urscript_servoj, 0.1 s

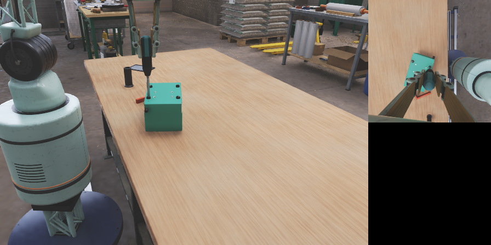R joints 89 -1 135 2 47 -105, 51 -401 303, 3 0 -100, -25 97 0, 33. Torso joints 15. Base. Camera -928 -573 538, 89 4 -46, 5 -100 0
servoj([1.5459, -0.0223, 2.3543, 0.0414, 0.8133, -1.8333])
rq_move(207)
set_torso([0.015])
set_base([0.000, 0.000, 0.0000])

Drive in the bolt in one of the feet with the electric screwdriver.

servoj([1.5288, -0.0336, 2.3458, 0.0103, 0.8304, -1.7949])
rq_move(226)
